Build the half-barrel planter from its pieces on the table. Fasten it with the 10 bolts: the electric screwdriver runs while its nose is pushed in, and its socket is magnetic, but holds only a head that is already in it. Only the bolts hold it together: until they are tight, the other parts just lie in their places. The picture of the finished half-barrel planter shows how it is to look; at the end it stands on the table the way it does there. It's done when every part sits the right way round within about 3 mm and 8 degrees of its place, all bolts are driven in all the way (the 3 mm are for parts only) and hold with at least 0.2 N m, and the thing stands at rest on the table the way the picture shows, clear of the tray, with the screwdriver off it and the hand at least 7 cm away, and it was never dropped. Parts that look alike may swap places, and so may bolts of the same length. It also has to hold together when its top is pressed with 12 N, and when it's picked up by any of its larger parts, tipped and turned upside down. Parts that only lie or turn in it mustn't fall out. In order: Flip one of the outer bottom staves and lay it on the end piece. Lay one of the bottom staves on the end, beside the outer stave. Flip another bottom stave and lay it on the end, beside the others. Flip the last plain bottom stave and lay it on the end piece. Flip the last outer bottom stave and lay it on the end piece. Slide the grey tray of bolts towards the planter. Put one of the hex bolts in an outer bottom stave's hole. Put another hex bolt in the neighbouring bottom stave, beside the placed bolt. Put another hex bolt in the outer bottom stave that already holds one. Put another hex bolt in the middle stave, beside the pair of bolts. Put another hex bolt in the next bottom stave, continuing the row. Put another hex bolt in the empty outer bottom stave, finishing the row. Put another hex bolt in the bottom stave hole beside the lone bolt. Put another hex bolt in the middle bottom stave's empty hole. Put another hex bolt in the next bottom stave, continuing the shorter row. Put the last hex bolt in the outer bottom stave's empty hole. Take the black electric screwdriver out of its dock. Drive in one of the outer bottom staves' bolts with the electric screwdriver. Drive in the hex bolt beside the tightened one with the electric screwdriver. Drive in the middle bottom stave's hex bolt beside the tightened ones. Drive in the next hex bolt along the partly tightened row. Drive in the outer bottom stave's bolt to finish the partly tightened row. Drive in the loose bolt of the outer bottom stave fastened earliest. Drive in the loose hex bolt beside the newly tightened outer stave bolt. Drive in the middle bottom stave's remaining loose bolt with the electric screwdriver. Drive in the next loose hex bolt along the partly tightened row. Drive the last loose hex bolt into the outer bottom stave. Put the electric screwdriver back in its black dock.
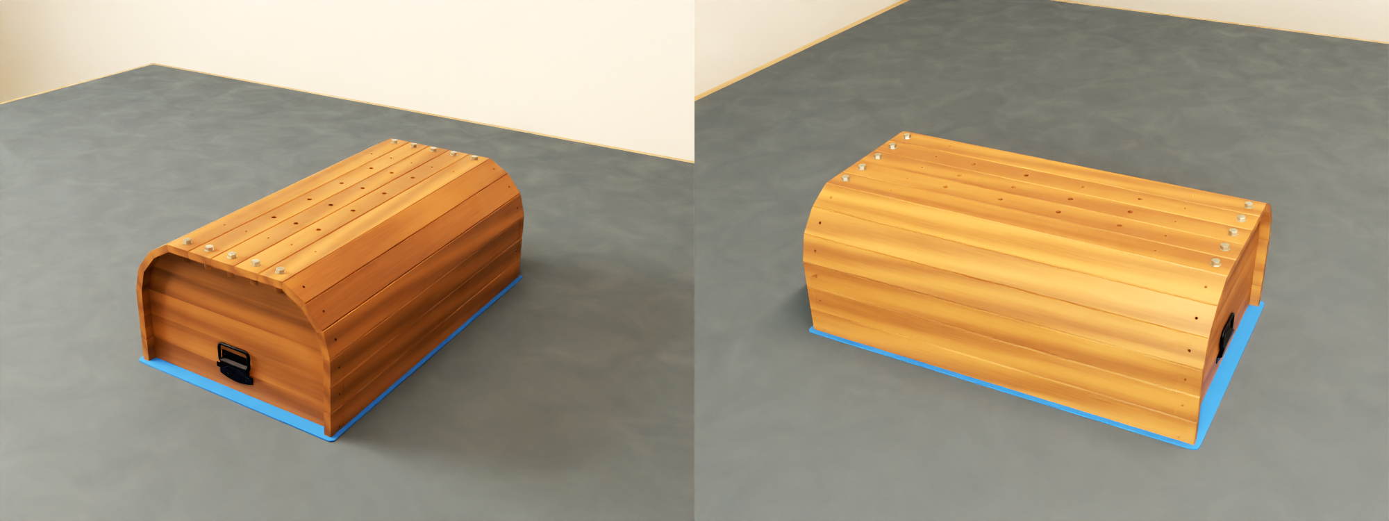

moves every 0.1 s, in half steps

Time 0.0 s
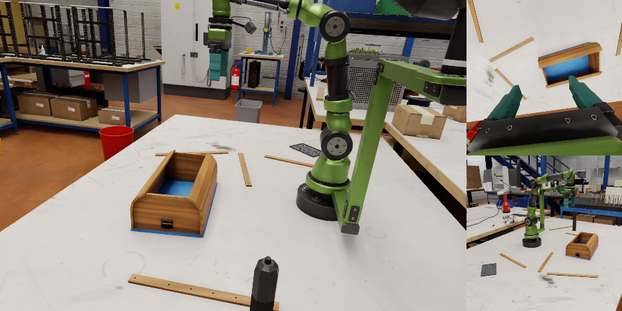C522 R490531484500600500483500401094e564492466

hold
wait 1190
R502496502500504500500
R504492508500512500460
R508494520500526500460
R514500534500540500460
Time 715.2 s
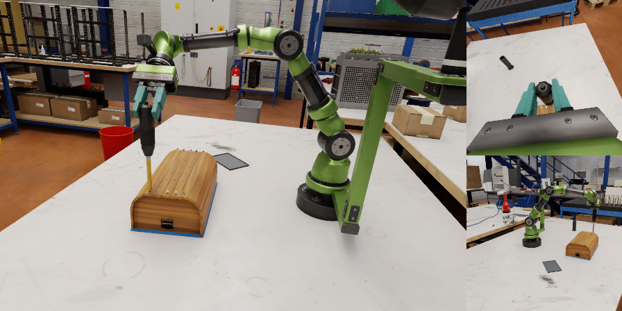C522 R453545417494562421400501507031e534504461

hold
R500508500
hold
hold
hold
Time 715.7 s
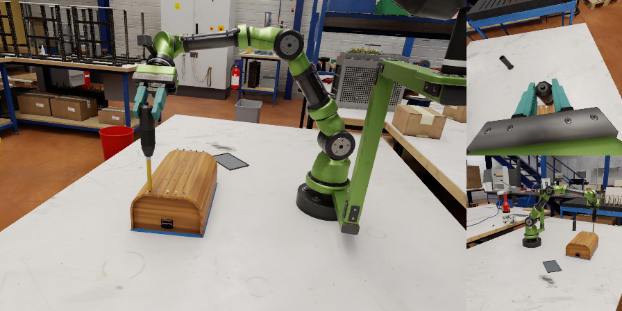C522 R453545417494562421400501507031e534504461

R500510500
hold
hold
hold
hold
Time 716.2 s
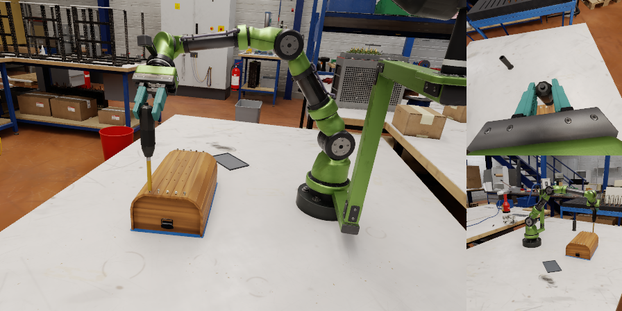C522 R453545417494562421400501507031e534504461

hold
hold
hold
hold
hold
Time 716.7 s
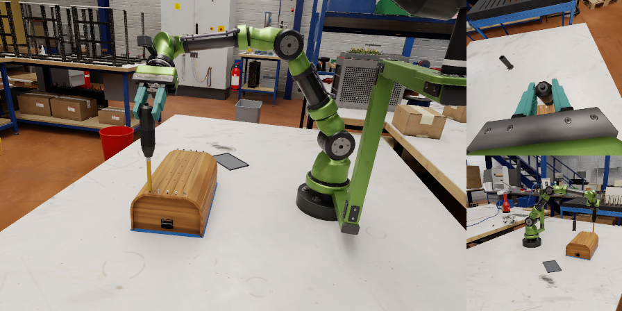C522 R453545417495562421400501507031e534504461

hold
hold
hold
hold
hold
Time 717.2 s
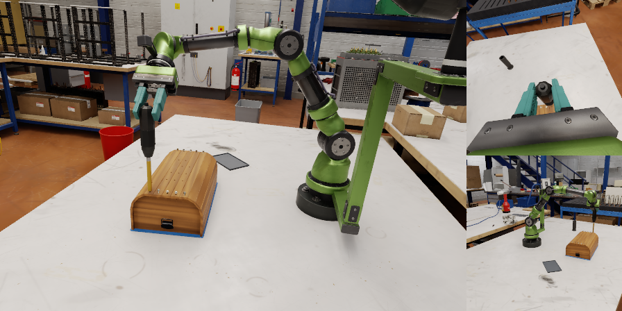C522 R453545417495562421400501507031e534504461

hold
R500508500
hold
R502508500
hold
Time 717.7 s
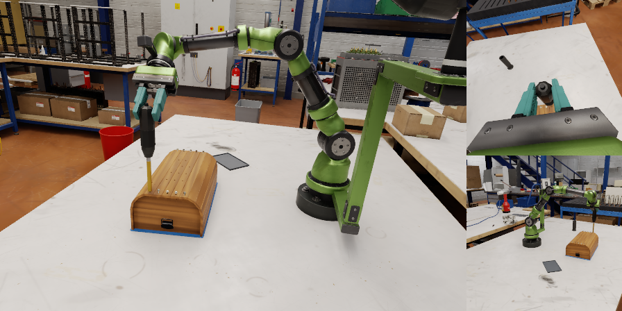C522 R453545417494561421400500507031e534504461

R500508498
hold
R500508498
hold
hold
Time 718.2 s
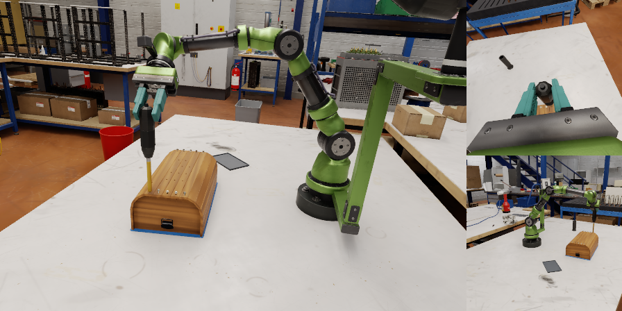C522 R453546417494562422400500507031e534504461

hold
hold
R500508500
hold
hold
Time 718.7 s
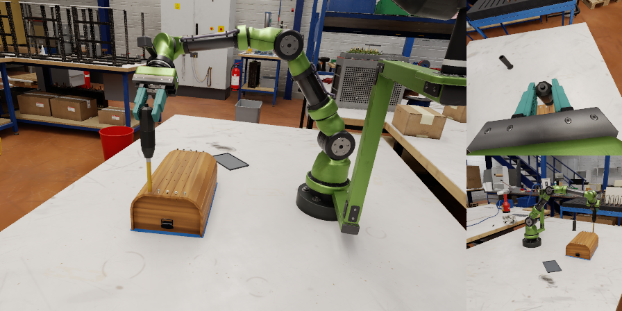C522 R453546417495562421400501507031e534504461

hold
hold
R500508498
hold
hold
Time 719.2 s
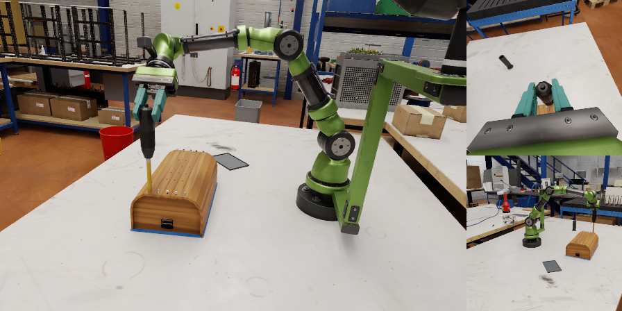C522 R453546417495562422400501507031e534504461

R500508500
hold
hold
R500508500
hold
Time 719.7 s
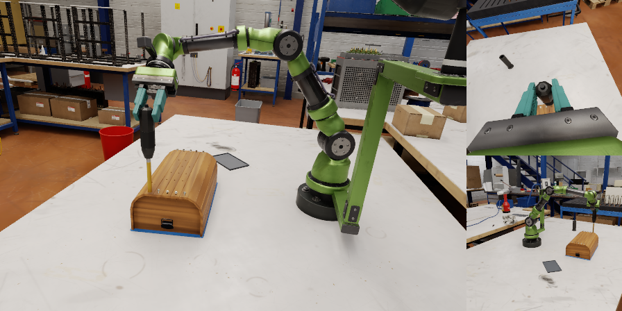C522 R453546417495562421400501507031e534504461

hold
hold
R500510500
hold
hold
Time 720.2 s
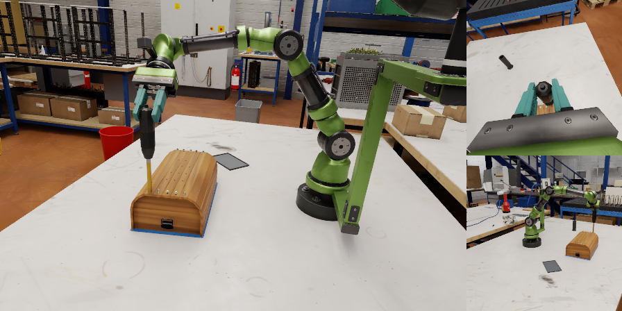C522 R453546417495562421400501507031e534504461

hold
hold
hold
R502510500
hold
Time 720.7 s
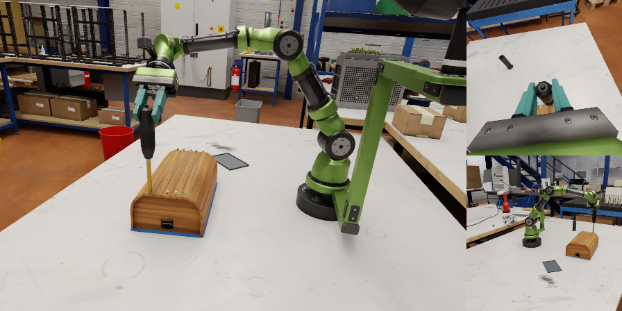C522 R453546417494561421400500507031e534504461

hold
hold
hold
hold
hold
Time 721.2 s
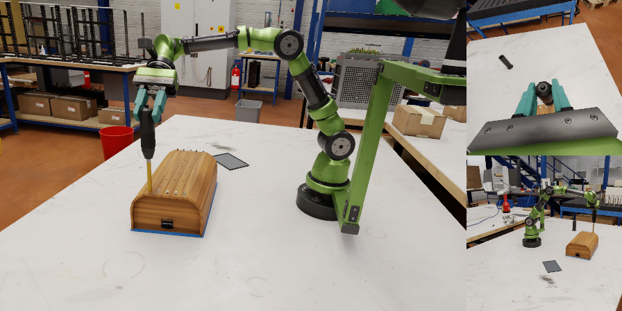C522 R453546417494561421400500507031e534504461

hold
hold
hold
hold
hold
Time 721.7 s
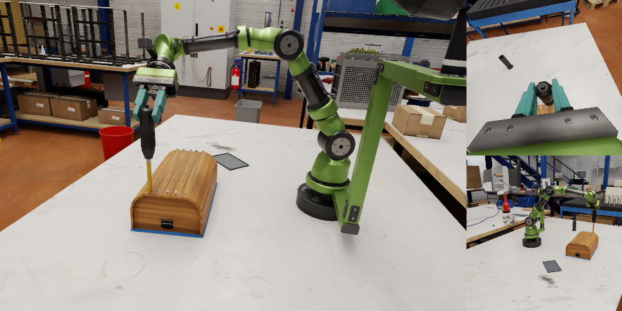C522 R453546417494561421400500507031e534504461

hold
hold
R500504500
R500494500
R506488500500502498500
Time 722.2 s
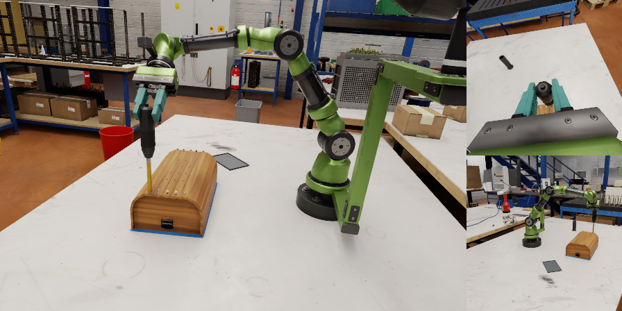C522 R453546417494561421400500507031e534504461

R516482498
R524478496
R526488498
R518500500500500500500
R510504500
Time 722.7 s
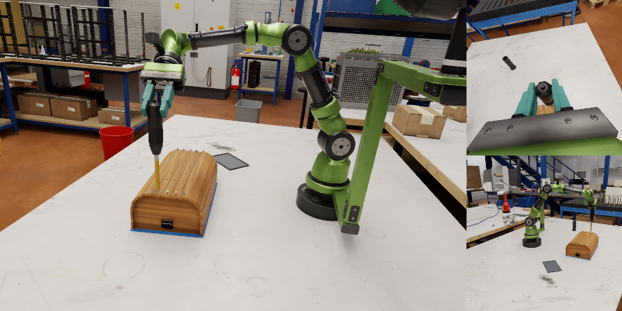C522 R458544417494562422400501508031e539501461

R504502500
R500504500
R498506498
R498508498
R500510498
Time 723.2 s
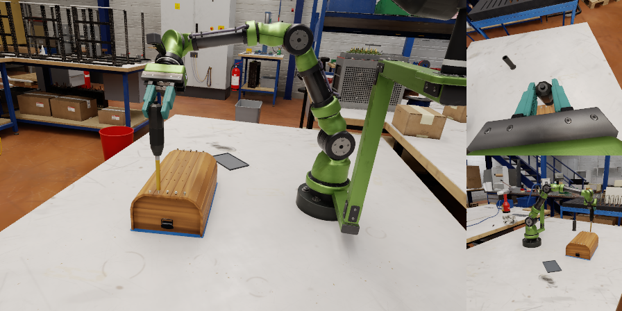C522 R459544417494562422400501508031e540500461

R500510498
hold
R500508498
R500510500
hold
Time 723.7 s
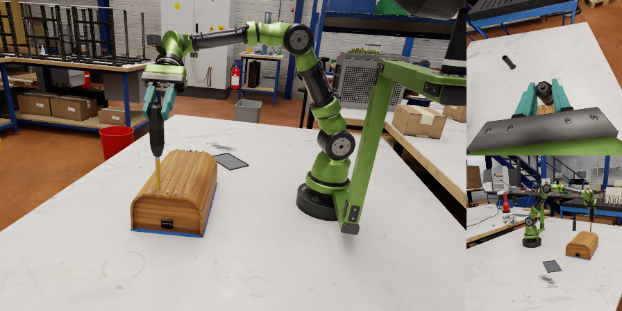C522 R459544417494562422400501508031e540500461

R500510498
R500510498
R500512498
hold
hold
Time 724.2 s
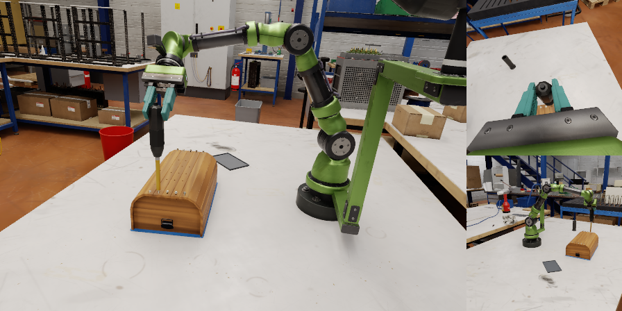C522 R459545417494562422400500508031e540500461

hold
hold
R500512498
hold
hold
hold
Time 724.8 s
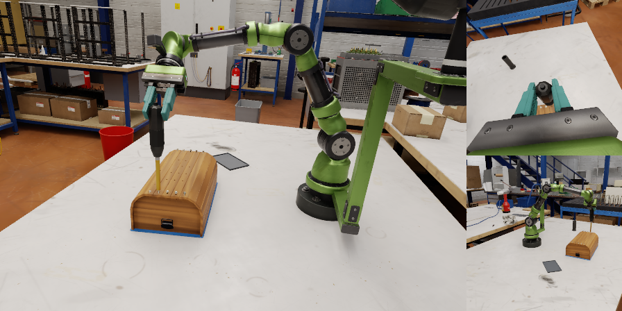C522 R459545417494562422400500508031e540500461

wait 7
R500510498
R502506498
R502498498
R500490500
R500486498
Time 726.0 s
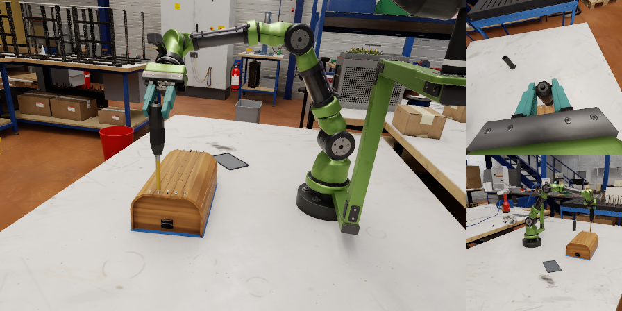C522 R459544417494562422400501508031e540500461

R500482492
R500484488
R500492488
R500496492
hold
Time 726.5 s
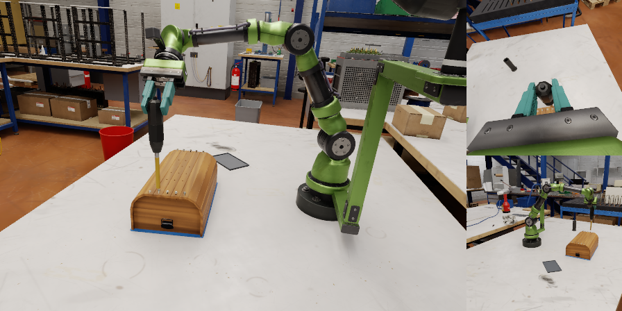C522 R459541414494562422400501508031e540500461

hold
hold
hold
hold
hold
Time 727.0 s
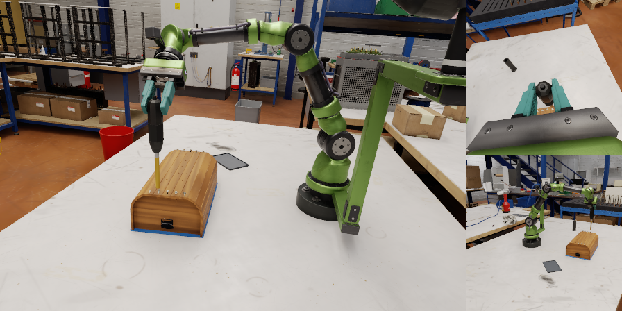C522 R459541414494562422400501508031e540500461

hold
hold
hold
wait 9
R500500502
R500504508
